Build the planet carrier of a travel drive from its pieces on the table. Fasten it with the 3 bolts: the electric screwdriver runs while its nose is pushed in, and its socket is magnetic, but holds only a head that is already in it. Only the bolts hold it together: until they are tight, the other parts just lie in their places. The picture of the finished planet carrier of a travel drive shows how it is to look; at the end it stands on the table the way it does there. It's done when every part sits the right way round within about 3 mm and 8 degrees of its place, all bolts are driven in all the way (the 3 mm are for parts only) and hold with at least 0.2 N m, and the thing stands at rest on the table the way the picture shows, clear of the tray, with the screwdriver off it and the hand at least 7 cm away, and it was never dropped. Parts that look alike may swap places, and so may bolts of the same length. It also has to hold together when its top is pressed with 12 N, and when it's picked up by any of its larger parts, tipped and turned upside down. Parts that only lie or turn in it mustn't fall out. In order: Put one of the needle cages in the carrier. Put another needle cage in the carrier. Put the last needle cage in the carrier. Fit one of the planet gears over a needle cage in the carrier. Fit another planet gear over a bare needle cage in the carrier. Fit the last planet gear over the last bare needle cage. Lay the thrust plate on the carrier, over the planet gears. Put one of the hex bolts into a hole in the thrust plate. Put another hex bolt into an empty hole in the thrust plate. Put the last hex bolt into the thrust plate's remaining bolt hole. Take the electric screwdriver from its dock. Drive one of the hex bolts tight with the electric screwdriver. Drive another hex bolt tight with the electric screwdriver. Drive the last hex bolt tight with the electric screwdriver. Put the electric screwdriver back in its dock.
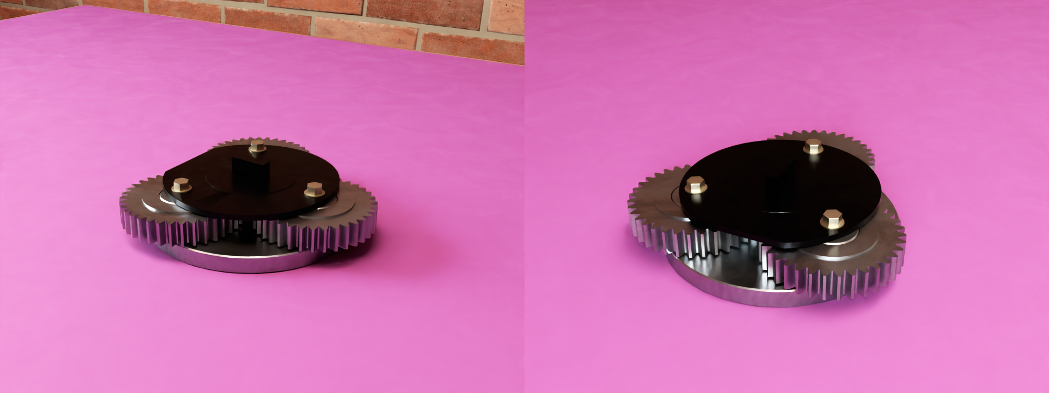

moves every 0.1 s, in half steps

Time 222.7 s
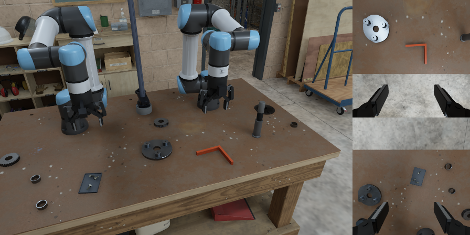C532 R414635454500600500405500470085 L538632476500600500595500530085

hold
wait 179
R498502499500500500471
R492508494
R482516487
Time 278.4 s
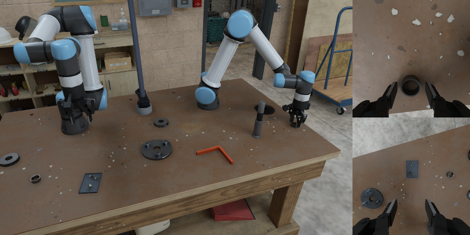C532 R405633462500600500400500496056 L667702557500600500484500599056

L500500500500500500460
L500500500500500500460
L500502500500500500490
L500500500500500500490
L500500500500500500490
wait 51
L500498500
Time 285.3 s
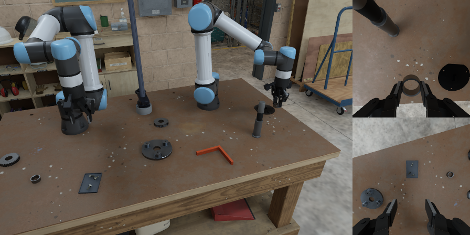C532 R404633462500600500400500496056 L635670560501600497478503597037

L396468496499496502500
L395472493
L394476495498496504500
L392476494
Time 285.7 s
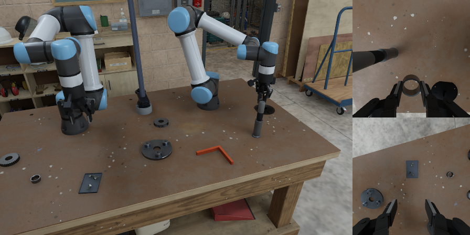C532 R405633462500600500400500496056 L612664559501600496475504597037

L392476490498496504500
L391478487
L394484486498496504500
L393490484
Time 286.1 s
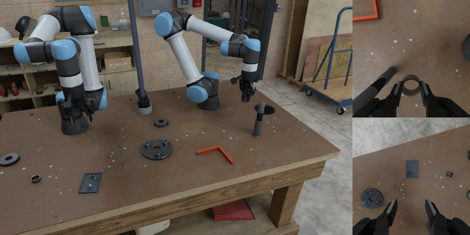C532 R405633462500600500400500496056 L589660556500600495472505596037

L392490481498496504500
L390490476
L391492474497496503500
L394494473
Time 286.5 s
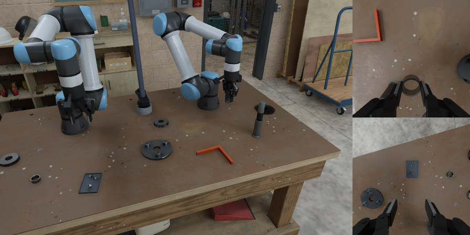C532 R405633462500600500400500496056 L565658551500600494470506595037

L394498471498496504500
L393504468498496504500
L393510468497496503500
L394514467
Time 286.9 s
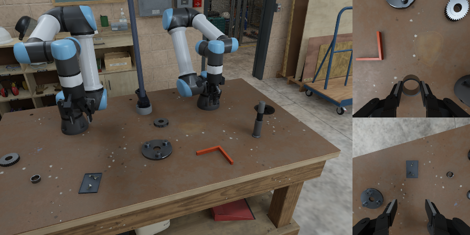C532 R405633462500600500400500496056 L542659545499600493467506594037

L398516464497496503500
L401516461
L403516457497496503500
L403520453
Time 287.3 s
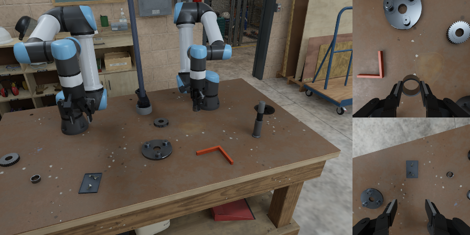C532 R405633462500600500400500496056 L521662536499600492464507593037

L403526453498496504500
L406532455498496504500
L408536451497496503500
L412540448
